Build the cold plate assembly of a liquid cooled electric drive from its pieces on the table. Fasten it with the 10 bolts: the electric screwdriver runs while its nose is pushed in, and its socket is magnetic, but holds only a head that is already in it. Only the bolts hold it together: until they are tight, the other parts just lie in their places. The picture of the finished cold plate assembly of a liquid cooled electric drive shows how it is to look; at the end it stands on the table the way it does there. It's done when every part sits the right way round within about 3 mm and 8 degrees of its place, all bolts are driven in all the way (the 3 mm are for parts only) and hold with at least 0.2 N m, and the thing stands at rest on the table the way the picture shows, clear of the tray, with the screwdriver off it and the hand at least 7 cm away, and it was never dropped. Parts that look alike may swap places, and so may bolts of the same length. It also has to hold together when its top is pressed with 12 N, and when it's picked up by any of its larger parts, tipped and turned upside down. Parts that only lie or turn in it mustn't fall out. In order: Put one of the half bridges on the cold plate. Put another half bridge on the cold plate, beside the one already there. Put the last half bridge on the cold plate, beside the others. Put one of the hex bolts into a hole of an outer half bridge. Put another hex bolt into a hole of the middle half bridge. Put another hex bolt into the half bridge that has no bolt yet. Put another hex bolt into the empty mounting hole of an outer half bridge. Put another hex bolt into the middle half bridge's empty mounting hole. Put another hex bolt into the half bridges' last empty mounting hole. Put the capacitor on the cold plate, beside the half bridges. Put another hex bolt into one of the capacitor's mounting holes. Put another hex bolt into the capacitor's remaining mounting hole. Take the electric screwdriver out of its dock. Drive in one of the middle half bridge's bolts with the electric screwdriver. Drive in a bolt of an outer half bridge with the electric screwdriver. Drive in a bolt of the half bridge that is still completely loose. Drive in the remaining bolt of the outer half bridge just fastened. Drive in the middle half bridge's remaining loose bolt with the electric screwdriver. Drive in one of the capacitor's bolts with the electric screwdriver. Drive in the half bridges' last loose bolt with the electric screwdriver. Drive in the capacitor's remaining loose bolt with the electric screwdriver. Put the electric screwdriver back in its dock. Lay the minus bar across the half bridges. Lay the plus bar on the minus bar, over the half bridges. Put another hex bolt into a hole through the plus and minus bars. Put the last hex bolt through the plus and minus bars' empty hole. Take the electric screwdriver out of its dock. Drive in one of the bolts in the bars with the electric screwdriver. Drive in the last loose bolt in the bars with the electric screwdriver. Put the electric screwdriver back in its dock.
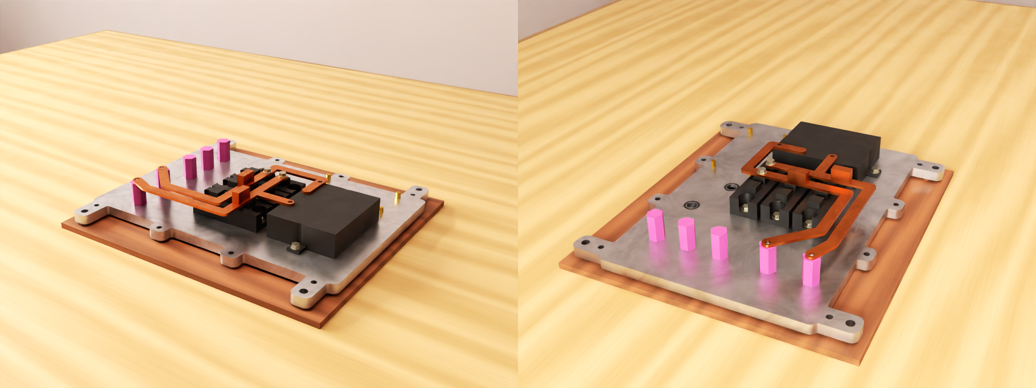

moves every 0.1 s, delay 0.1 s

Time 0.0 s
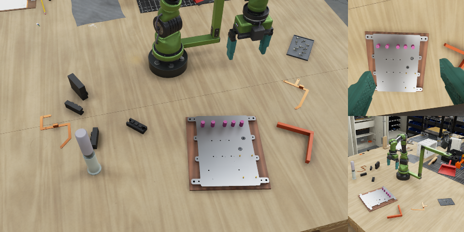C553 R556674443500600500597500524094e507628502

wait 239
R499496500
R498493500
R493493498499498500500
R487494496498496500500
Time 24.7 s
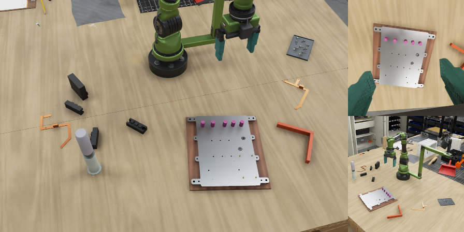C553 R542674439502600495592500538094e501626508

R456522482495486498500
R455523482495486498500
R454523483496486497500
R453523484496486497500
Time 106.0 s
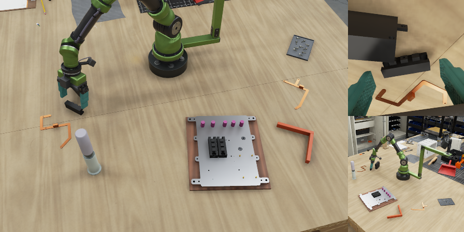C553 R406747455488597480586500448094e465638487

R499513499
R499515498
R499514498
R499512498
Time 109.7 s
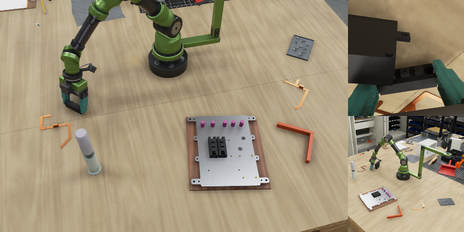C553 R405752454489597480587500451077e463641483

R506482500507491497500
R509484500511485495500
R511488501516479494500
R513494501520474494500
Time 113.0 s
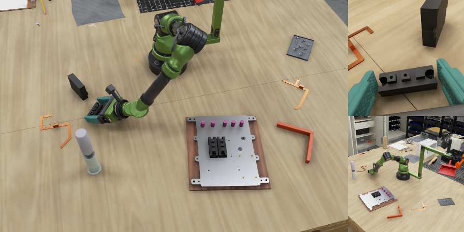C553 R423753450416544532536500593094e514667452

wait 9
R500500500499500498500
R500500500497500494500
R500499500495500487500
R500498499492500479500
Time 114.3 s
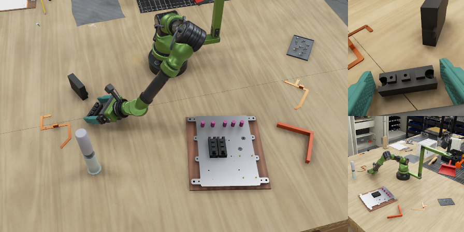C553 R423753450419550531536500593094e510661454

R501497499490500473500
R501496500489500470500
R502495499488500469500
R502493499488500469500e448473545
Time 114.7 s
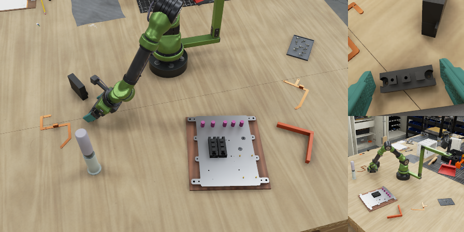C553 R423752450442578523536500593094e493645466

R502492499489499470500
R503493499489499471500e461492532
R502494499490500475500
R502496499493500482500e480501512
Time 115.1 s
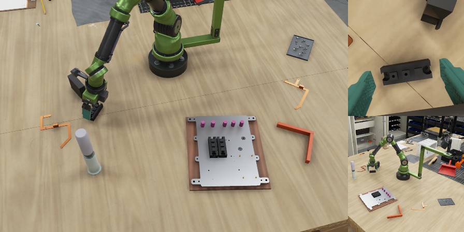C553 R424749450481598507536500593094e473637483

R501498499496499489500
hold
hold
hold
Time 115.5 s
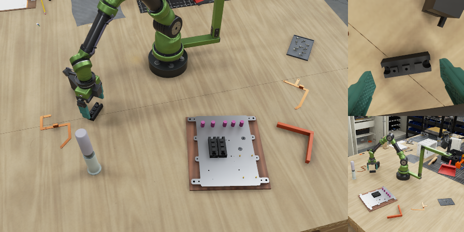C553 R425748449500600500535500594094e467637487

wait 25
R500501500
R500504501
R500508501500501499500
R499512500
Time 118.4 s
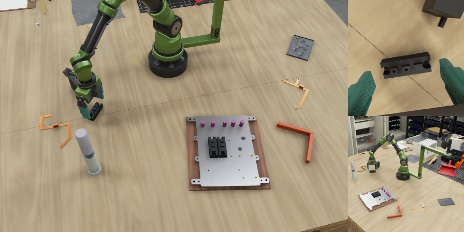C553 R425749450499600500535500594094e467637486

R499513499
R499513500
R500510500
R500506500
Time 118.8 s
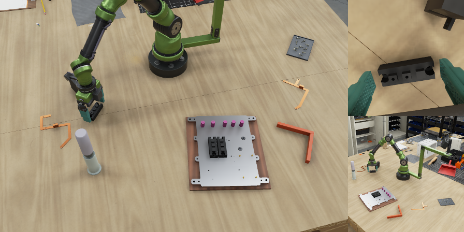C553 R425754449500600500536500593094e464640484

R500503500
hold
hold
hold
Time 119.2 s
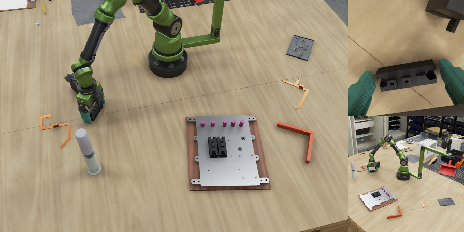C553 R425756449500600500536500593094e463640483

hold
hold
R500500500500500500460
R500500500500500500460
R500500500500500500460
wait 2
R500500500500500500460
R500500500500500500490
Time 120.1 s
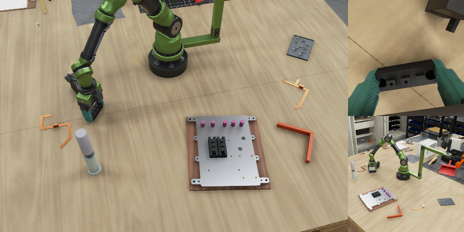C553 R425756449500600500536500593077e464640483

R500500500500500500490
R500500500500500500490
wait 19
R500498500
R500494500
R502489499
R506485498
R513482496500499500500
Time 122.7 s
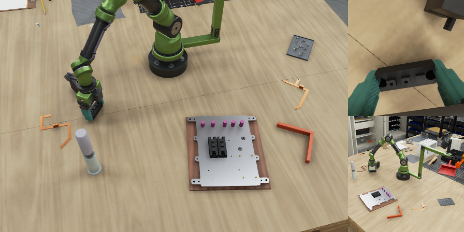C553 R425753449500600500536500593077e466638485

R523480493500498500500
R532481488500497500500
R540486485500496500500
R546490482500495500500
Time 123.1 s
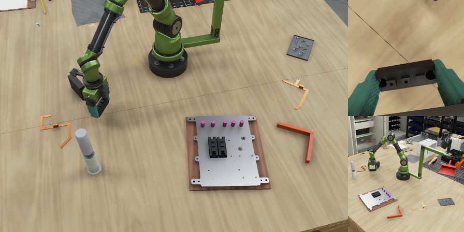C553 R436745445500600500533500595077e475634489

R550492479500495499500
R551494478501496499500
R551495479500496500500
R552495480500495500500
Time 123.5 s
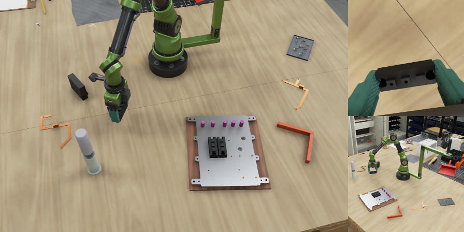C553 R455742438500600500527500596077e481632489

R552496482500495499500
R552496484500495499500
R553496486500495500500
R554497487500496500500
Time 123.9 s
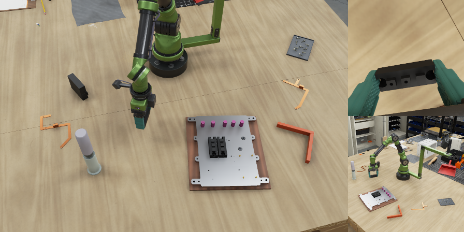C553 R480740429500600500519500598077e489632487

R555497487500495499500
R555497486500495499500
R555498485500495500500
R554499484499495500500
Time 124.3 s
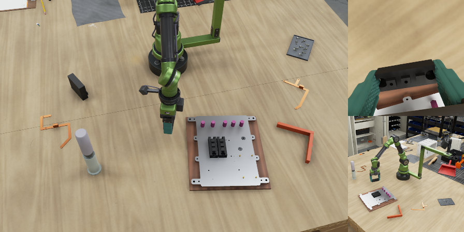C553 R503738423500600501512499599077e496634483

R552499483499496499500e521510484
R552500482500496499500
R552500483500495500500
R551501485500495500500
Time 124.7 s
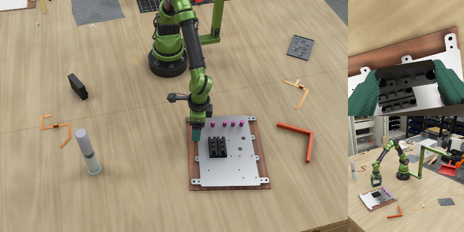C553 R526738416500600501505499600077e505639475

R548503485500496500500
R542507486500496499500
R534510488499497499500
R524513492499498500500
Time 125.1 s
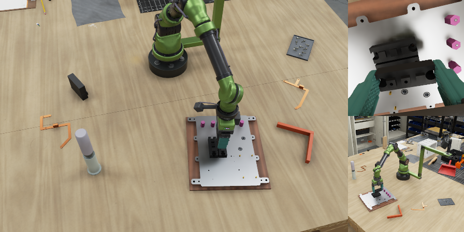C553 R544740410499600501499499600077e512644470

R514513496
R506512498
R503509499
R501506499500499499500
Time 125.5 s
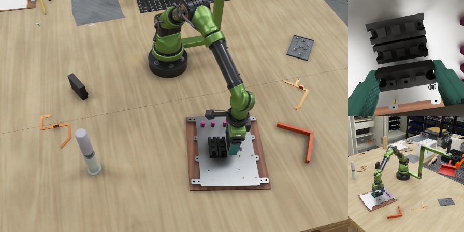C553 R551746407499600500498500600077e517650465

hold
R499500500500500500500
hold
hold
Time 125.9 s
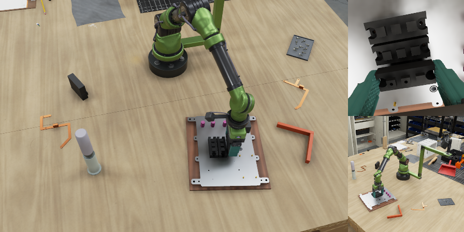C553 R551747407500600500497500600077e516650465

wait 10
R500501500
R500502500
R500504500
R500506500
R500508500
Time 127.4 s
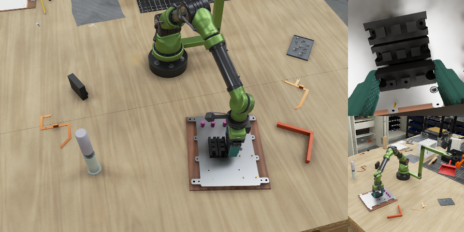C553 R551747407500600500497500600077e516650465

R500507500
R500505500
R500504500
R500503500
